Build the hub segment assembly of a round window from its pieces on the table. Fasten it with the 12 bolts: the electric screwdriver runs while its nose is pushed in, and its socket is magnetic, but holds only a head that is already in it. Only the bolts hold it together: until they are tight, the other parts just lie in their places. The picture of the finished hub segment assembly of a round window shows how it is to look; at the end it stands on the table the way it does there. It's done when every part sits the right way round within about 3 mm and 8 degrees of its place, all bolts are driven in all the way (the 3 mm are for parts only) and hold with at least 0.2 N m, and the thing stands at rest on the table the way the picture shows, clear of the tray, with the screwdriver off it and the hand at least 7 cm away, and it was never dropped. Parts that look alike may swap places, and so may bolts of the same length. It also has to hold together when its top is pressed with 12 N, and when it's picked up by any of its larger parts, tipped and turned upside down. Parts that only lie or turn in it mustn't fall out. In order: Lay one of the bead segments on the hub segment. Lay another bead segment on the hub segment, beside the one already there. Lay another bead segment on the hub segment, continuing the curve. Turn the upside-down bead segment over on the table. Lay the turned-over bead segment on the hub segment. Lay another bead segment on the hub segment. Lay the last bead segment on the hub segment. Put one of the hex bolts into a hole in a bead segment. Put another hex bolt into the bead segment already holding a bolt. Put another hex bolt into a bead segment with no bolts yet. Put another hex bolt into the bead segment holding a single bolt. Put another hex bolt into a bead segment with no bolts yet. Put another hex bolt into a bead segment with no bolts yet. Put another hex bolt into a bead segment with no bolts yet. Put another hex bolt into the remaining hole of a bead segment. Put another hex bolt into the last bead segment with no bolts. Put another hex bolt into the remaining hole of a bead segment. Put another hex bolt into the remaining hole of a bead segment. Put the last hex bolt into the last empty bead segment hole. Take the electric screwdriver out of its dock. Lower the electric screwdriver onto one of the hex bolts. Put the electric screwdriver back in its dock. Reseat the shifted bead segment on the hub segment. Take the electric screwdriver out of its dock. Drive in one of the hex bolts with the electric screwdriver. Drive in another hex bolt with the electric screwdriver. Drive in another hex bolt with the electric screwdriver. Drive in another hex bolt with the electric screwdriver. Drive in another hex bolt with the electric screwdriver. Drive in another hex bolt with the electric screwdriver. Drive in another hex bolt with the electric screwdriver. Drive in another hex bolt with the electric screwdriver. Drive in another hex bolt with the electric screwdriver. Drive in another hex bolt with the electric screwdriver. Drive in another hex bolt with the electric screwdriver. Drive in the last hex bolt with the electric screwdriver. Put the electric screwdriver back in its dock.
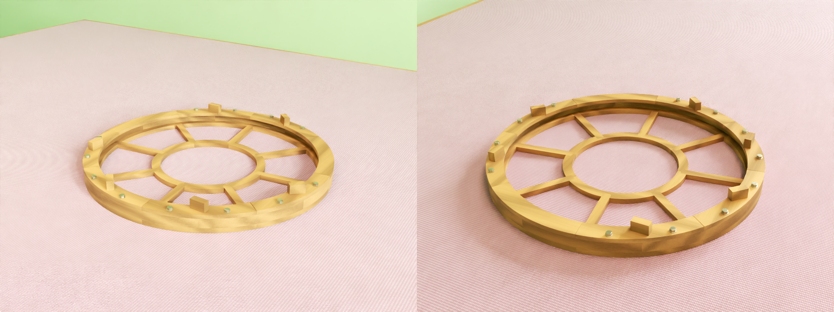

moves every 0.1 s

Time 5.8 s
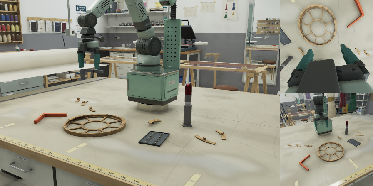C512 R436544601500600500415500553094e484438646

hold
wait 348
R499496505500499500500
R498493511500498500491
R496501522500496500500
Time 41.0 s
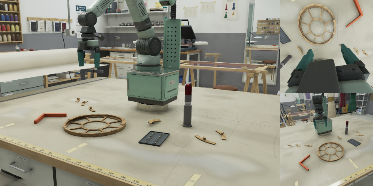C512 R435543604500600500414500552094e485437647

R495514532500494500472
R494525539500493500500
R493531540500492500473
R492536540500492500500
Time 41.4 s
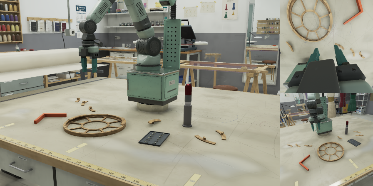C512 R433553619500600500409500542047e482437651

R492539540500493500478
R492540540501493500500
R493539540501493500492
R493538540500492500500
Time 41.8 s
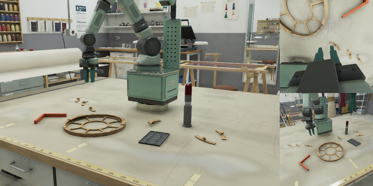C512 R430570636500600500406500533026e471441653

R493538538500493500500
R493540538500493501500
R494542537500493501500
R495543536500493500500
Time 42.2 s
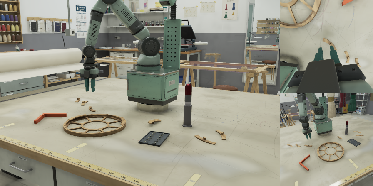C512 R427587652500600500403500523026e456450659

R495544533500494500500
R496542526500495501500
R497540521501496501500
R498531513
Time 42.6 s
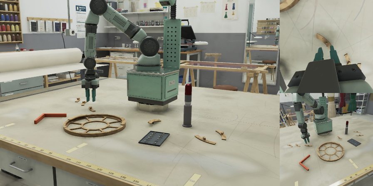C512 R426604662500600500401500516026e441464664

R499522507500499500500
R499512503
hold
hold
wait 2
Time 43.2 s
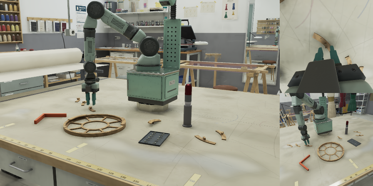C512 R425609663500600500401500515026e437469665

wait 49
R500501499500500500497
R500504498
R499507496501500500490
R499507496
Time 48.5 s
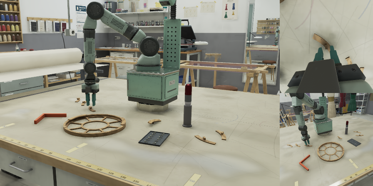C512 R425610662500600500401500515026e437470664

R500507496
R500506498
R499505499
R499505500
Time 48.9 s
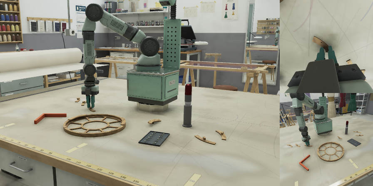C512 R425612661500600501401500515016e435473662

R500504500
R500503500
R500502499500500500504
hold
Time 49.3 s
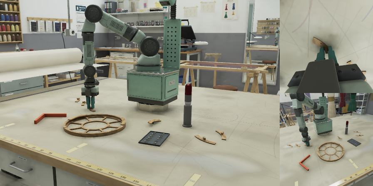C512 R425614661500600501401500515016e434474662

hold
R500500500500500500480
hold
hold
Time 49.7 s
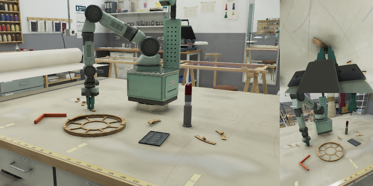C512 R425614661500600501401500515007e434474661

hold
hold
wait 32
R500494499
R499484497
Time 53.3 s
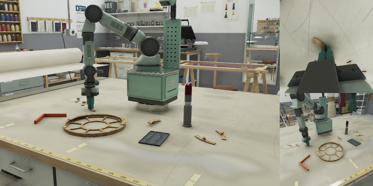C512 R425613661500600501401500515007e435474661

R498476487500499500500
R499472474500496500500
R499475462500494500500
R498481455500494500500
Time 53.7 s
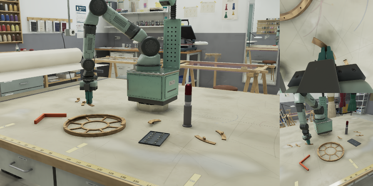C512 R424603651500600501401500511007e442465656

R498486450500493500500
R499490450500493500500
R498492449499492500500
R497494448499492500500
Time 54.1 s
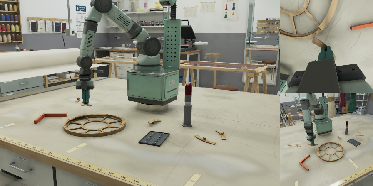C512 R423598630500600501400500500007e448462643

R497496448500493500500
R498498448500493500500
R498499448499493500500
R498500447499492500500
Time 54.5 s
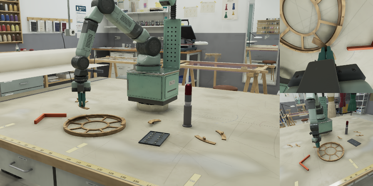C512 R422597609500600500401500490007e452466632

R499501446500492500500
R500502448500493500500
R499503448500493500500
R499504447499492500500
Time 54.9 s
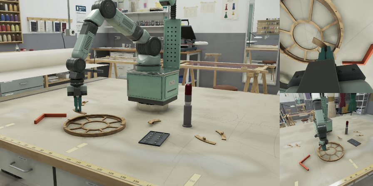C512 R422597586500600501402500479007e454473621

R499506446499492500500
R498508447499493500500
R498511453500494501500
R498515458500494501500
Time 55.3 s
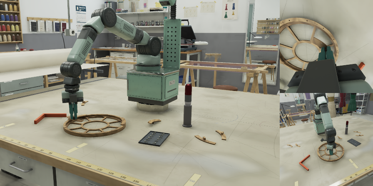C512 R421601565500600500405500469007e455484611

R499516472500496500500
R499516485499498500500
R499512493
hold
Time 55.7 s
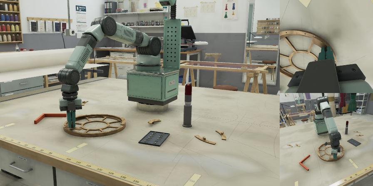C512 R421607557500600500406500465007e455494607

R500501500500499500500
hold
hold
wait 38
R500501500
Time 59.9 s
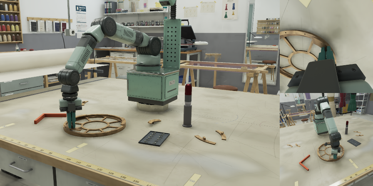C512 R421607557500600500407500464007e455494607

R500503500
R500504500
R500504500
hold
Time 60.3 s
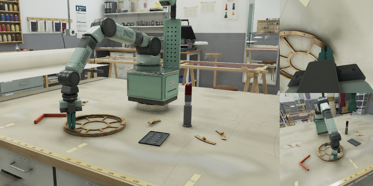C512 R421609557500600500407500464007e455495606

R500501500
R500501500
hold
hold
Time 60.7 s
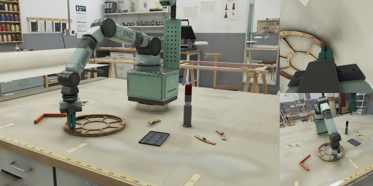C512 R421609557500600500407500464007e455495606

R500501500
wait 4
R500501500
R500502500
hold
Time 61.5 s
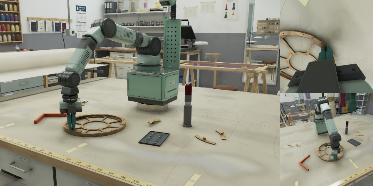C512 R421610557500600500407500464007e455496606

R500503500
R500503500500500499500
R500502500
hold
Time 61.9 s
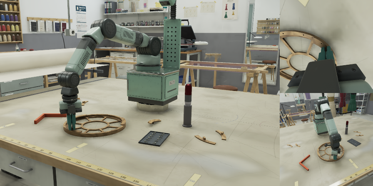C512 R421610557500600501406501465007e455496606

hold
R500502500500500500500
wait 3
R500502500500500500514
R500501500500500500509
R500500500
hold
hold
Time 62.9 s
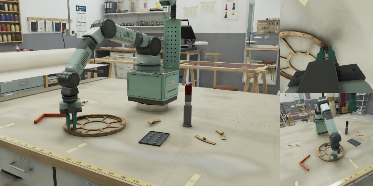C512 R421610557500600501406501465016e455496606

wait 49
R501494500
R503484499e507486500
R515477497500501500500
R531477496500502500504
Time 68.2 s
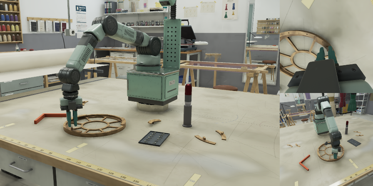C512 R423604556500600501406501465016e457491606

R545481495500503500500
R552486495500503500503
R555490494500503500500
R556493493500504500500
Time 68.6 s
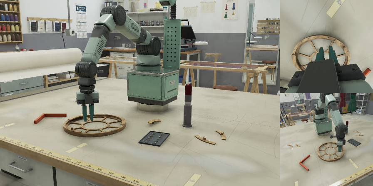C512 R444598554500600500405500469019e469479603

R555495493500504500500
R558496492500503500503
R558498492500503500500
R557500493501503499505
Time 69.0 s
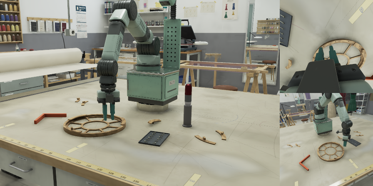C512 R467596551499600500403499474022e484474599

R558500493500503499500
R557500491500503500500
R555501491500504500500
R555501491500504500500
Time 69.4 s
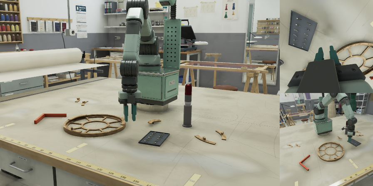C512 R491596547500600500402500479024e499473596

R555500492500503500500
R556500492500503500505
R557500492500503499500
R556500493500504499500
